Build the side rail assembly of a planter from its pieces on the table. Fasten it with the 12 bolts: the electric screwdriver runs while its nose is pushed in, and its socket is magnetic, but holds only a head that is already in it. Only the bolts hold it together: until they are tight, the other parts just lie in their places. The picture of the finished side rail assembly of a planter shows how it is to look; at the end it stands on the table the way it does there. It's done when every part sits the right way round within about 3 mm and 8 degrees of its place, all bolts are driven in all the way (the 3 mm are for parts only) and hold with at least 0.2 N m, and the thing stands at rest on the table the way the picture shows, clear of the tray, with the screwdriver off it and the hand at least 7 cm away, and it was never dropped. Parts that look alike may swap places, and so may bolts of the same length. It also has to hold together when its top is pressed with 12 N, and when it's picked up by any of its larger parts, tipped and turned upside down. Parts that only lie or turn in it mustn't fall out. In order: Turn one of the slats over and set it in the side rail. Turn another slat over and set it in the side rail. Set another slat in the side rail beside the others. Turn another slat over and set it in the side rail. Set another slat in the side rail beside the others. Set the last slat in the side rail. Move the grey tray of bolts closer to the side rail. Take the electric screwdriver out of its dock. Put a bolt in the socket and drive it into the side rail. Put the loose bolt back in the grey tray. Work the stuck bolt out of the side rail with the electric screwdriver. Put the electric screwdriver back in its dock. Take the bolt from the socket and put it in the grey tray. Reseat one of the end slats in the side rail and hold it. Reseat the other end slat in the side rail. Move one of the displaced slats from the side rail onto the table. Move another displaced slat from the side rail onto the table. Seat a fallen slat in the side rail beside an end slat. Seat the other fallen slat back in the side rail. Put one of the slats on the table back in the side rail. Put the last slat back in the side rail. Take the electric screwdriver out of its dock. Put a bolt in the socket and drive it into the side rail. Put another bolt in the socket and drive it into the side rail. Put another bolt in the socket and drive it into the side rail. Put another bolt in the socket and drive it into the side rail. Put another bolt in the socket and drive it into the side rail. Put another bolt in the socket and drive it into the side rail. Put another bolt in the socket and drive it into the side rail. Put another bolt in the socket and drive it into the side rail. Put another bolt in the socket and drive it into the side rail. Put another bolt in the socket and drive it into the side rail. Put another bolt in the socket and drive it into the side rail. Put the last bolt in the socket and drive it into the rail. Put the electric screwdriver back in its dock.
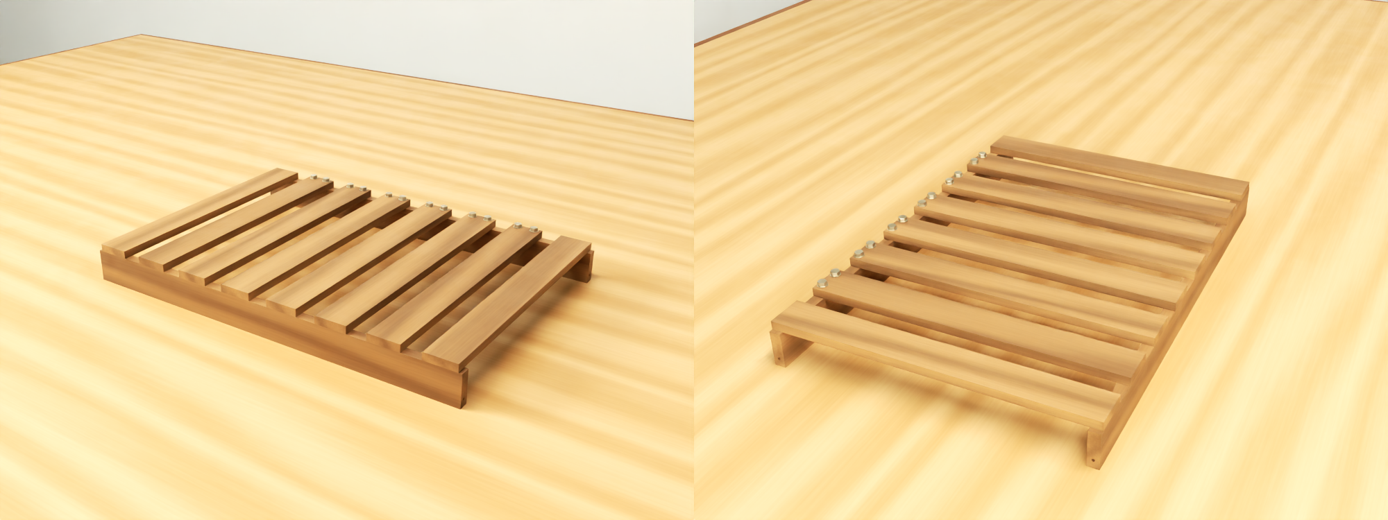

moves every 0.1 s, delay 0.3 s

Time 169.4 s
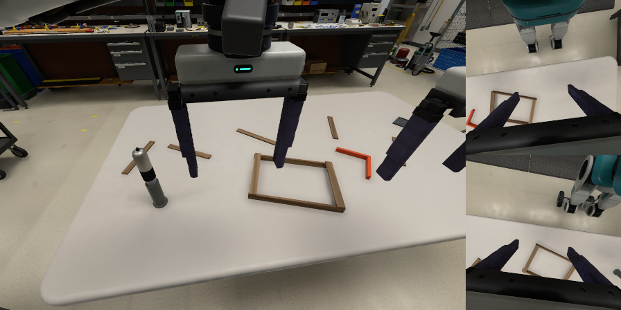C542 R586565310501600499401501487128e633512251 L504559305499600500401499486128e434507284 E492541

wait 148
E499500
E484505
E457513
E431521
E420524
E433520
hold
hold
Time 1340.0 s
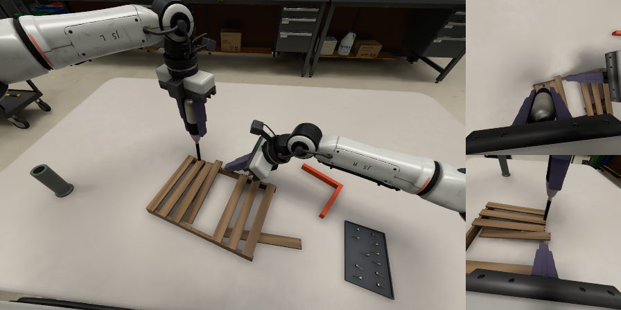C548 R496619340436571529542500591000e598562277 L473590350502600503587500450036e413525302 E506548

L500501500
L500503500
L500505500
L500507500
hold
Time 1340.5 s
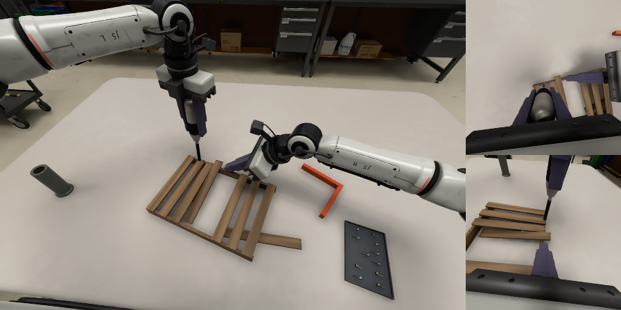C548 R496619340436572529542500591000e598562277 L473590350502600503587500450036e413525302 E506548

L500508500
hold
hold
hold
hold
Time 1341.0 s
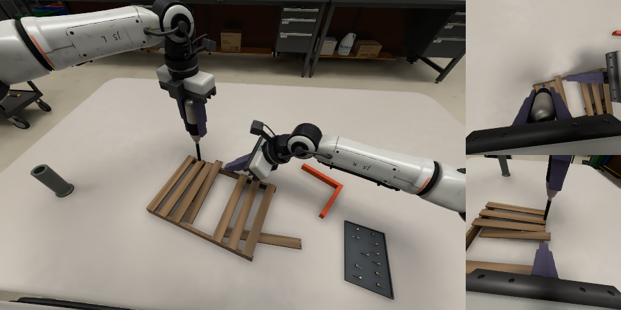C548 R496619340437571529542500591000e598562278 L473590350502600503587500450036e413525303 E506548

L500505500
L499502500
L499502500
L500501500
L500500500
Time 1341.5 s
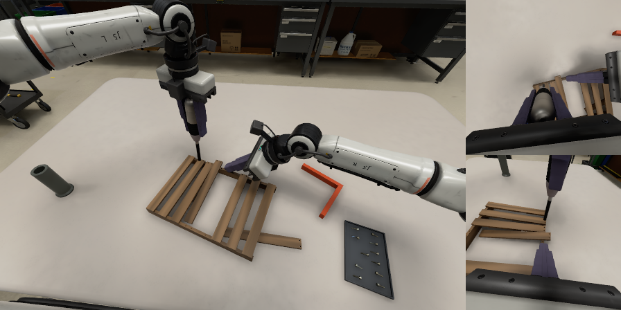C548 R496619340436571529542500591000e598562278 L473590350502600503587500450036e413525303 E506548

hold
hold
hold
L500502500
L500504500
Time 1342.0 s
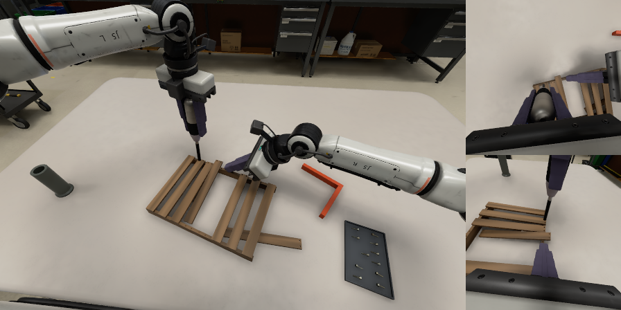C548 R496619340436572529542500591000e598562277 L473590350502600503587500450036e413525302 E506548

L500505500
L500507500
hold
L499508499
hold
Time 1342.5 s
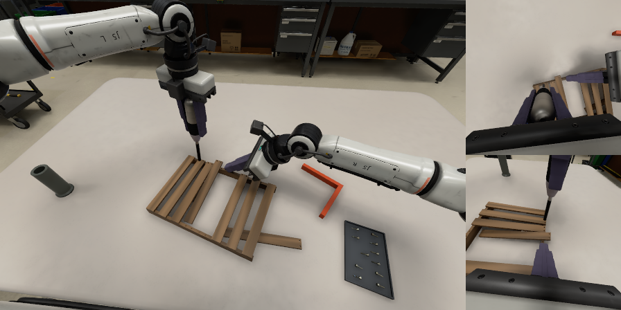C548 R496619340437572529542500591000e598562278 L473590350502600503587500450036e413525303 E506548

hold
hold
hold
L500505500
L500503500
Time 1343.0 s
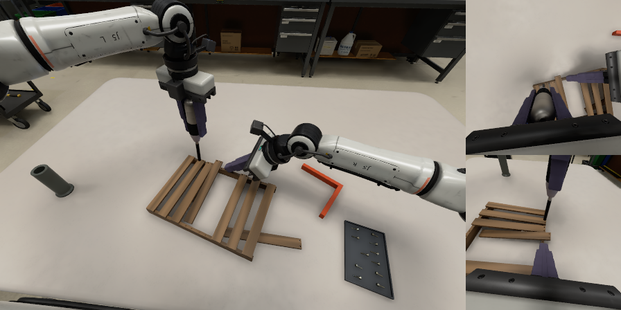C548 R496619340436571529542500591000e598562278 L473590350502600504587500450036e413525303 E506548

L500502500
L500501500
L500500500
hold
hold
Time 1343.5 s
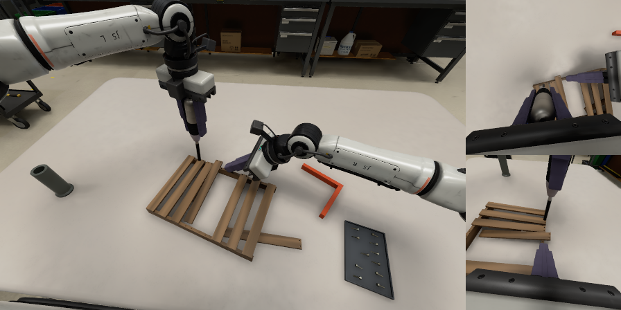C548 R496619340436571529542500591000e598562278 L473590350502600503587500450036e413525302 E506548

hold
L501499500
L501498500
hold
hold
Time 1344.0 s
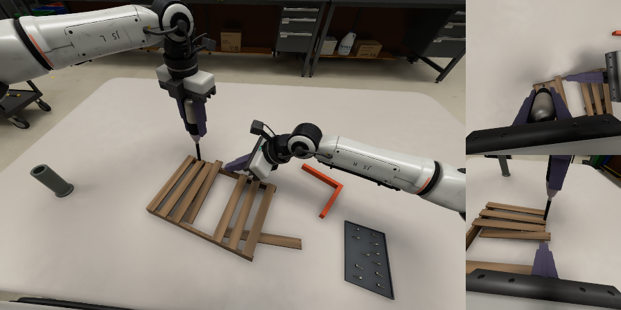C548 R496619340436572529542500591000e598562277 L473590350502600503587500450036e413525302 E506548

hold
hold
hold
hold
hold
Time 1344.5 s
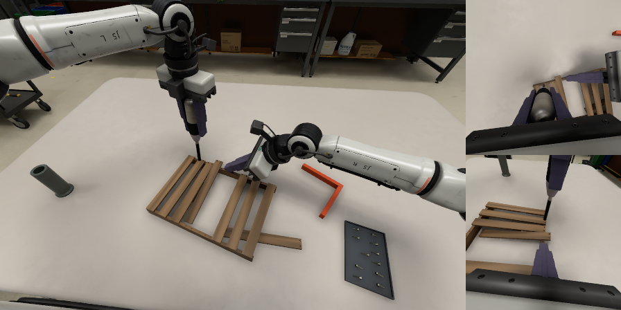C548 R496619340437572529542500591000e598562277 L473590350502600503587500450036e413525302 E506548

hold
hold
hold
hold
hold
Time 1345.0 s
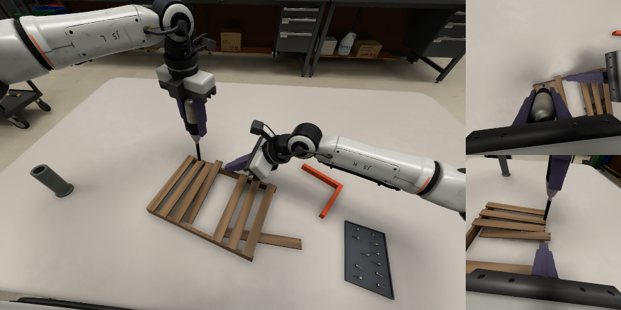C548 R496619340436572529542500591000e598562277 L473590350502600503587500450036e413525302 E506548

hold
hold
hold
hold
hold
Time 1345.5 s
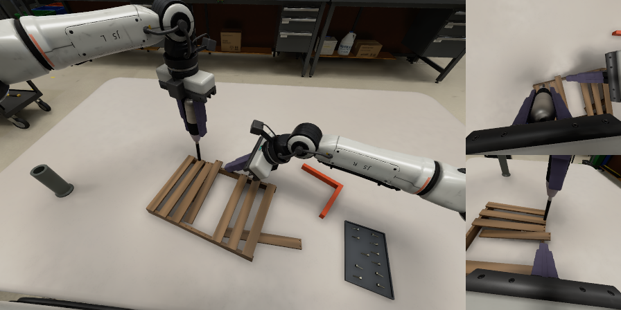C548 R496619340436572529542500591000e598562277 L473590350502600503587500450036e413525302 E506548

hold
hold
hold
hold
hold
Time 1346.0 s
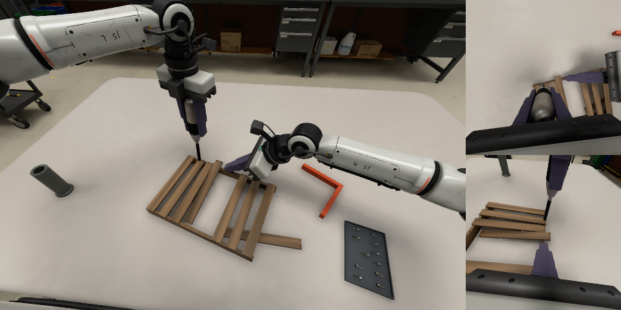C548 R496619340436572529542500591000e598562277 L473590350502600503587500450036e413525302 E506548

hold
hold
hold
hold
hold
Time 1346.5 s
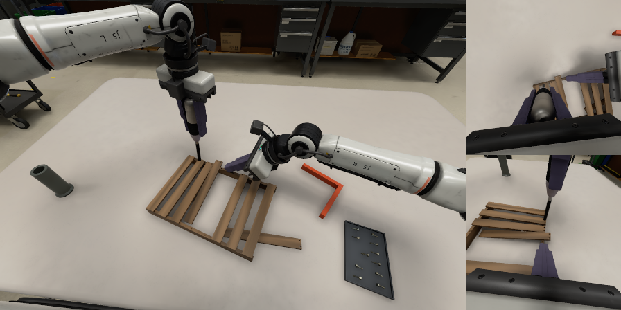C548 R496619340436572529542500591000e598562277 L473590350502600503587500450036e413525302 E506548

L500499500
L500501500
L500504500
L500506500
L500507500
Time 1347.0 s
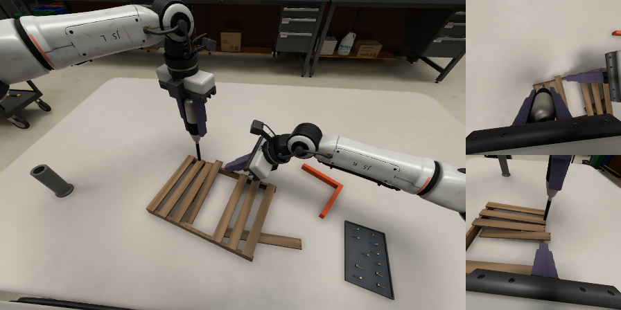C548 R496619340436572529542500591000e598562277 L473590350502600503587500450036e413525302 E506548

hold
L500507500
hold
L500507500
hold
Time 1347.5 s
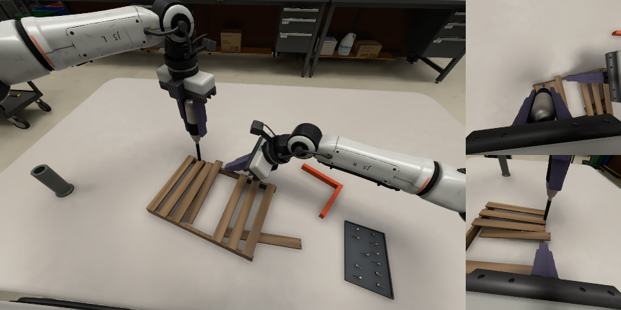C548 R496619340437571529542500591000e598562278 L473590350502600503587500450036e413525303 E506548

hold
L500504500
L499502500
L500502500
L500501500
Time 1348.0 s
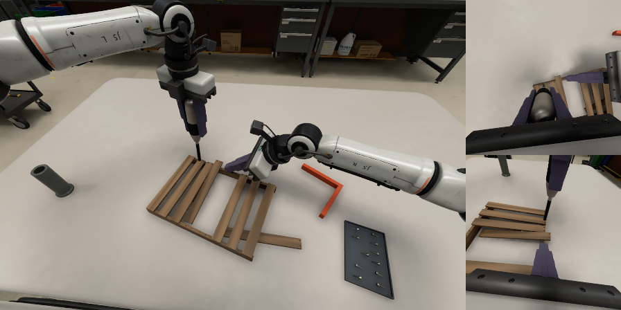C548 R496619340437571529542500591000e598562278 L473590350502600503587500450036e413525303 E506548

L500500500
hold
hold
L500501500
L500502500
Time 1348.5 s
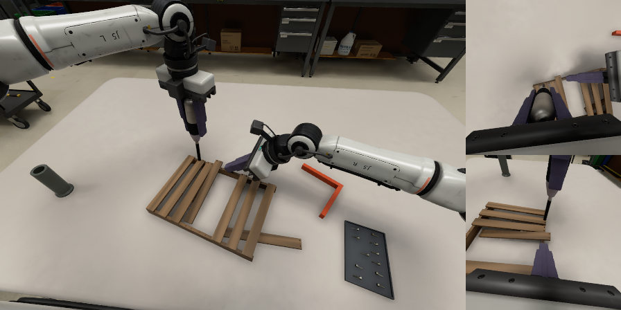C548 R496619340436572529542500591000e598562277 L473590350502600503587500450036e413525302 E506548

L500504500
L500506499e498500500
L500508499
L500509500
hold
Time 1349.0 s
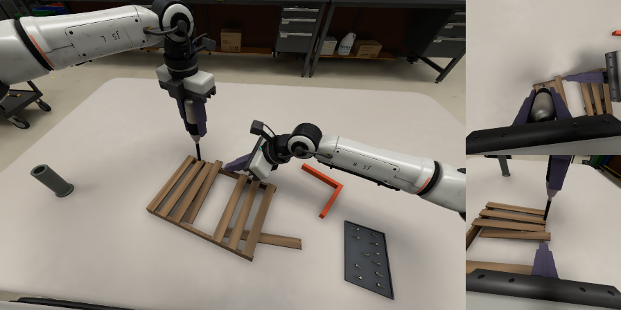C548 R496619340437572529542500591000e598562278 L473590350502600503587500450036e413525303 E506548

hold
hold
hold
L500506500499501499500
L500504500
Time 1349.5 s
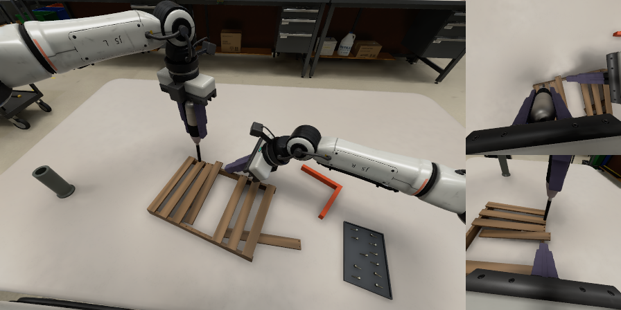C548 R496620340437571529542500591000e598563278 L473592350502600503587500451036e413526303 E506548

L500502500
L500502500
L500501499
L500500500
hold
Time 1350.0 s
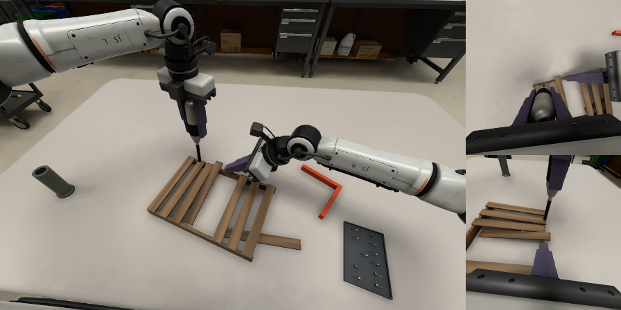C548 R496620340437572529542500591000e598563277 L473591350502600503586500450036e413526303 E506548

hold
hold
L500502500
L500504500
L500506500
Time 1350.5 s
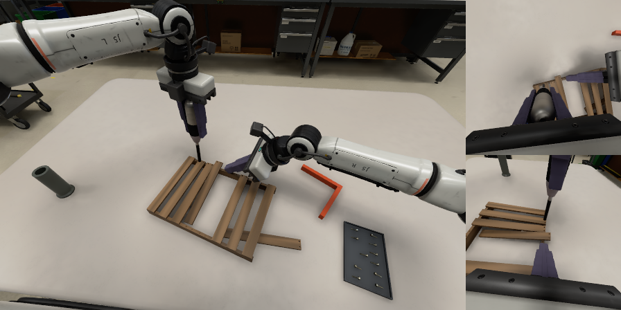C548 R496620340437572529542500591000e598563277 L473591350502600503586500450036e413526303 E506548

L500507500
hold
hold
L500507500
hold
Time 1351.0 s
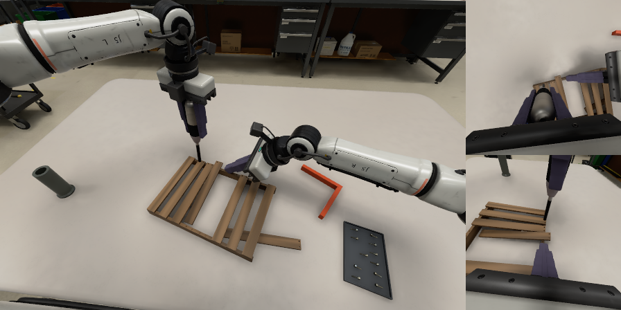C548 R496620340437572529542500591000e598563278 L473591350502600503586500450036e413526303 E506548

hold
hold
L500504500
L500502500
L500501500
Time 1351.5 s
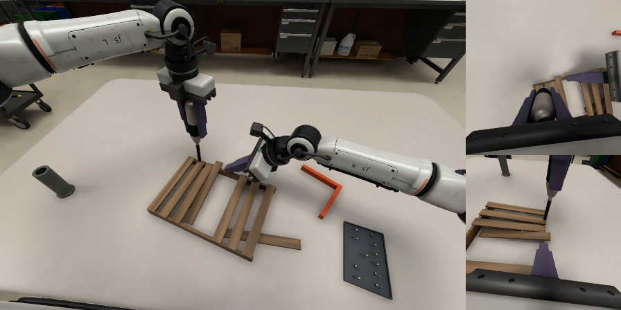C548 R496620340437572529542500591000e598563278 L473591350502600503586500450036e413526303 E506548

L500500500
hold
hold
hold
hold
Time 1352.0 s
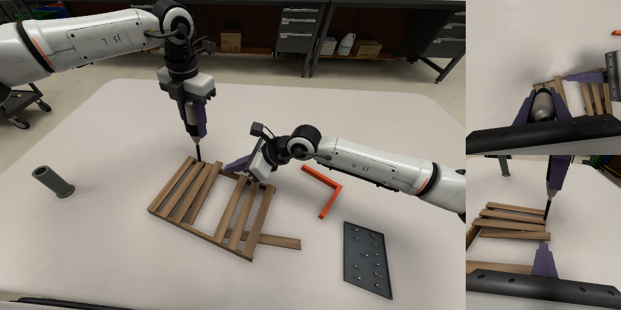C548 R496620340437572529542500591000e598563277 L473591350502600503586500450036e413526303 E506548

L500502500
L500504500
L500506500
L500507500
L500508500
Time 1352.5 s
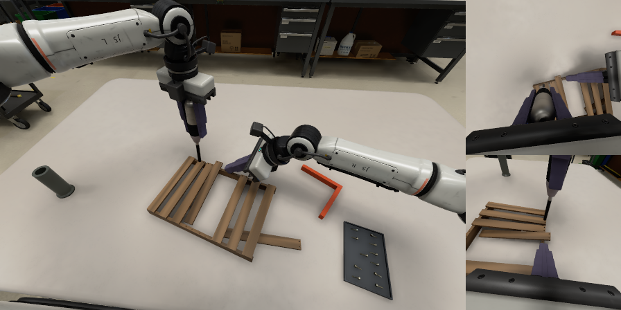C548 R496620340437572529542500591000e598563277 L473591350502600503586500450036e413526303 E506548

hold
hold
hold
hold
hold
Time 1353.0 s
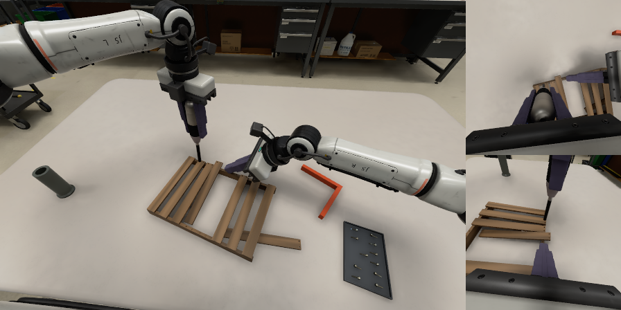C548 R496620340437572529542500591000e598563278 L473591350502600503586500450036e413526303 E506548

L499504500
L499502500
L500502500
L500500500
hold
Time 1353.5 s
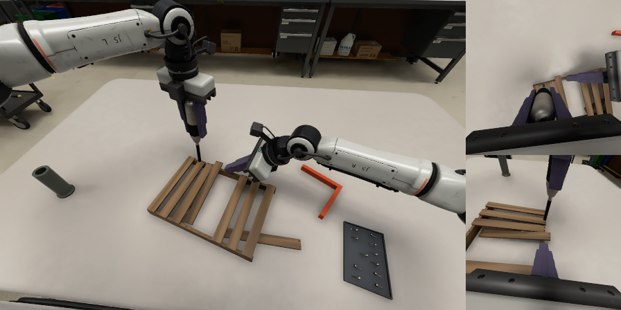C548 R496620340437572529542500591000e598563278 L473591350502600503586500450036e413526303 E506548

hold
hold
hold
L500499499
L500498499
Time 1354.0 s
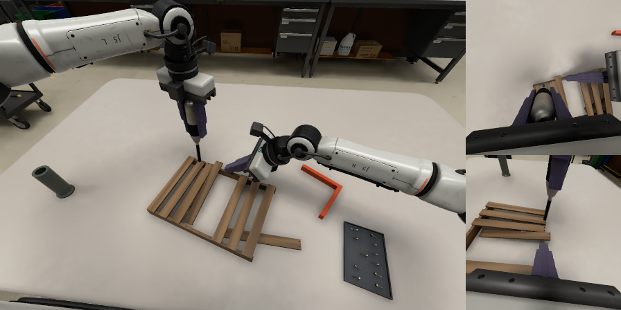C548 R496620340437572529542500591000e598563277 L473591350502600503586500450036e413526303 E506548

hold
hold
hold
hold
hold
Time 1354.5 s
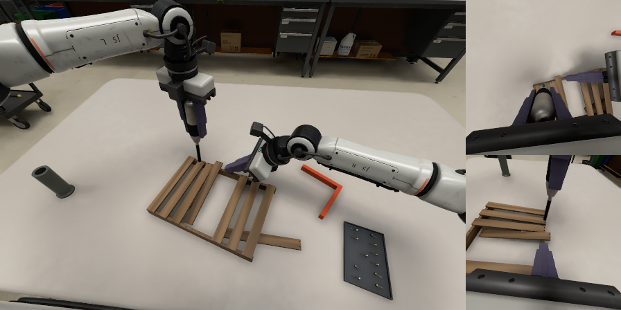C548 R496620340437572529542500591000e598563277 L473591350502600503586500450036e412526302 E506548

hold
hold
hold
hold
hold
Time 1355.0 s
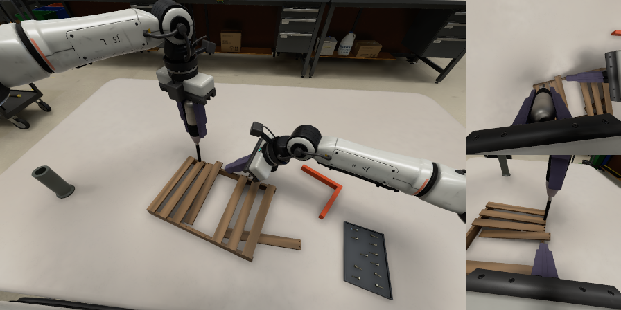C548 R496620340437572529542500591000e598563277 L473591350502600503586500450036e412526302 E506548

hold
hold
hold
hold
hold
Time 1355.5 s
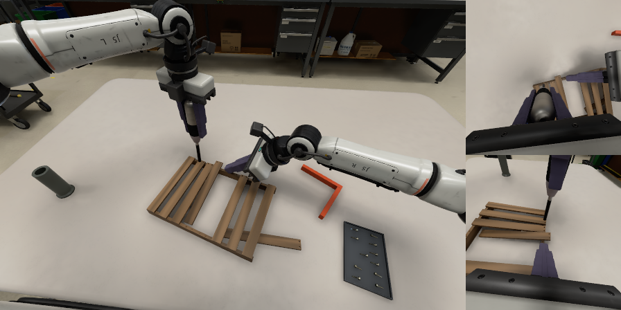C548 R496620340437572529542500591000e598563277 L473591350502600503586500450036e412526302 E506548

hold
hold
hold
hold
hold
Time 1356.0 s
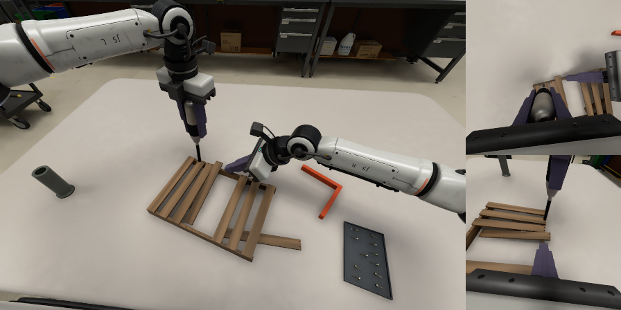C548 R496620340437572529542500591000e598563277 L473591350502600503586500450036e412526302 E506548

hold
hold
hold
hold
hold
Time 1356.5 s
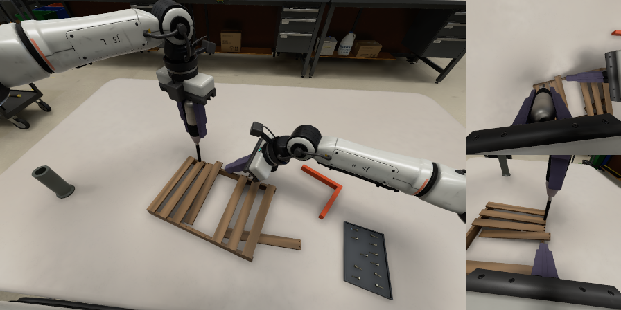C548 R496620340437572529542500591000e598563277 L473591350502600503586500450036e412526302 E506548

hold
hold
hold
hold
hold
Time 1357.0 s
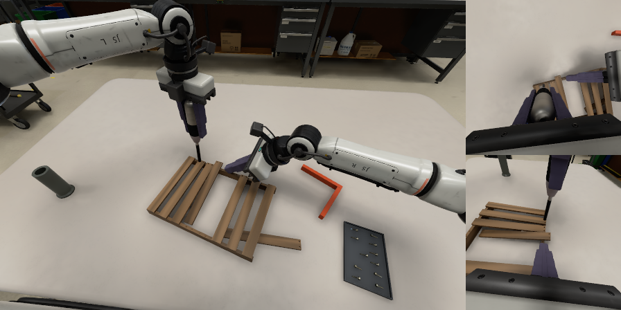C548 R496620340437572529542500591000e598563277 L473591350502600503586500450036e412526302 E506548

hold
hold
hold
hold
hold
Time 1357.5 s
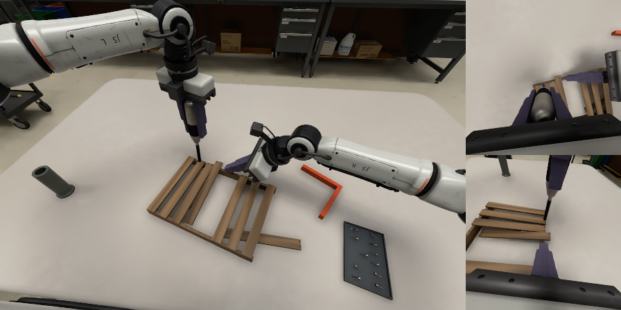C548 R496620340437572529542500591000e598563277 L473591350502600503586500450036e412526302 E506548

hold
hold
hold
hold
hold
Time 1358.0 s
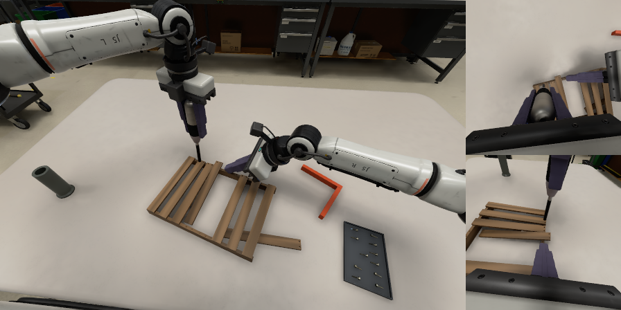C548 R496620340437572529542500591000e598563277 L473591350502600503586500450036e412526302 E506548

hold
hold
hold
hold
hold
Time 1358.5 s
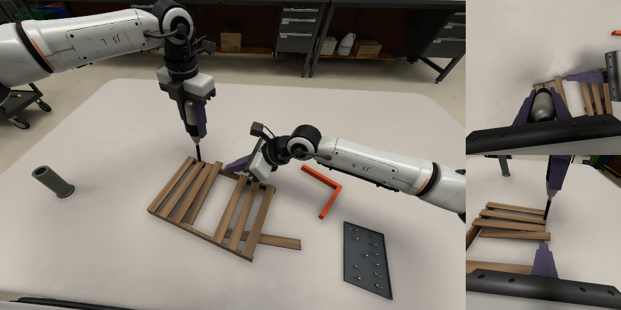C548 R496620340437572529542500591000e598563277 L473591350502600503586500450036e413526302 E506548

hold
hold
hold
hold
hold
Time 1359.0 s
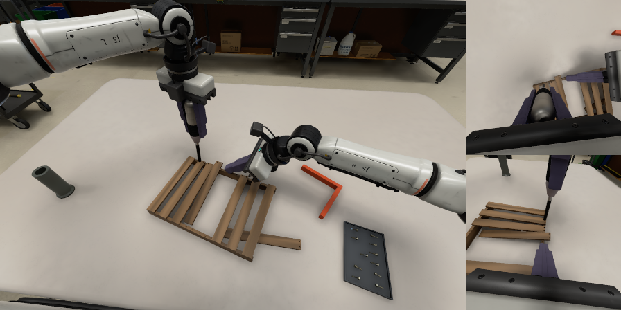C548 R496620340437572529542500591000e598563277 L473591350502600503586500450036e412526302 E506548

hold
hold
hold
hold
hold
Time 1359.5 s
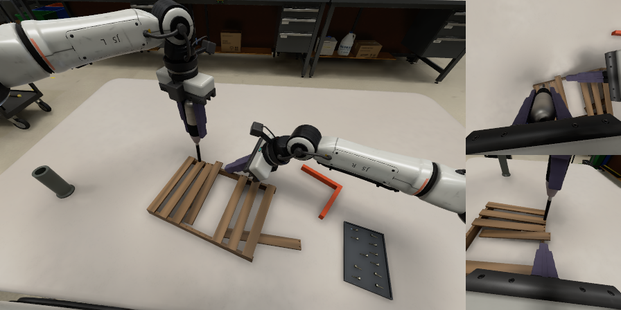C548 R496620340437572529542500591000e598563277 L473591350502600503586500450036e412526302 E506548

hold
hold
hold
hold
hold
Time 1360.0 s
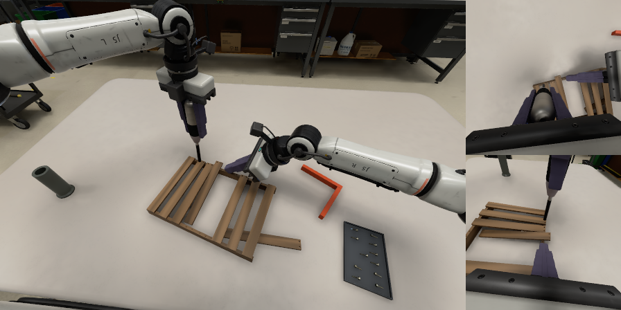C548 R496620340437572529542500591000e598563277 L473591350502600503586500450036e413526302 E506548

hold
hold
hold
hold
hold
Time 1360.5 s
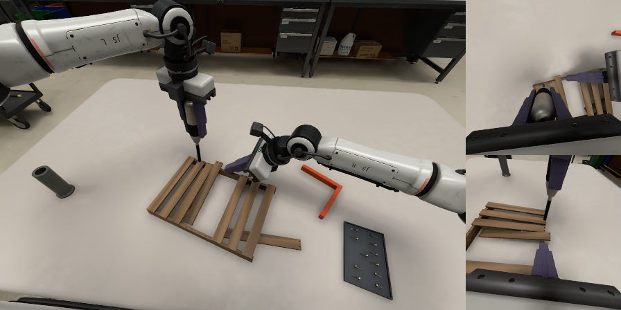C548 R496620340437572529542500591000e598563277 L473591350502600503586500450036e412526302 E506548

hold
hold
hold
hold
hold
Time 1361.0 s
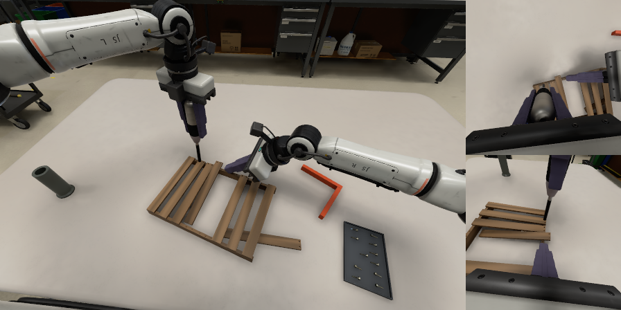C548 R496620340437572529542500591000e598563277 L473591350502600503586500450036e412526302 E506548

hold
hold
hold
hold
hold
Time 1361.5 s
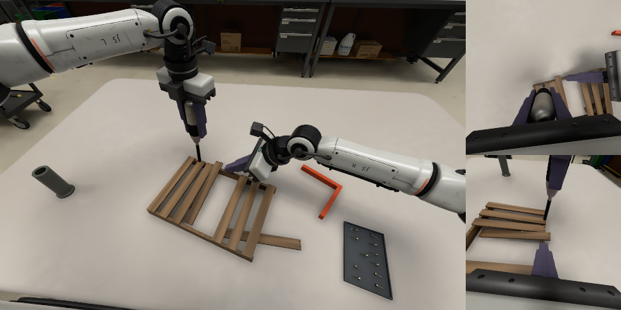C548 R496620340437572529542500591000e598563277 L473591350502600503586500450036e413526302 E506548

hold
hold
hold
hold
hold
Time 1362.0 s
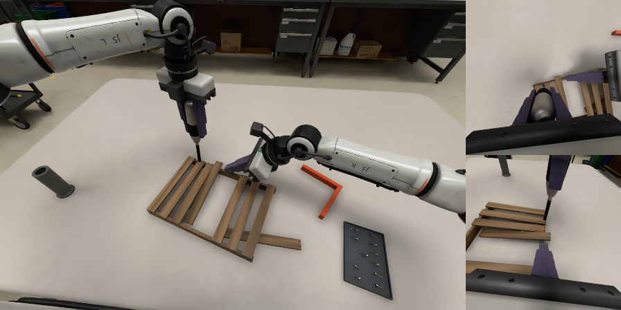C548 R496620340436572529542500591000e598563277 L473591350502600503586500450036e413526302 E506548

hold
hold
hold
hold
hold
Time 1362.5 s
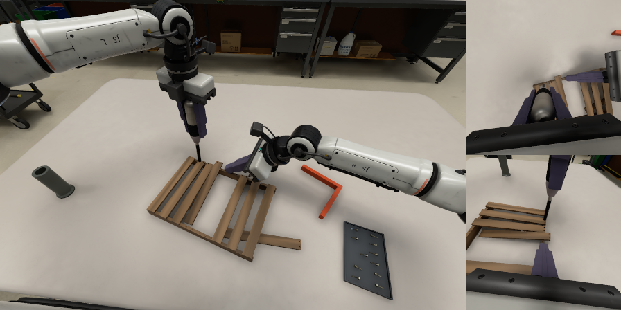C548 R496620340436572529542500591000e598563277 L473591350502600503586500450036e412526302 E506548

hold
hold
hold
hold
hold
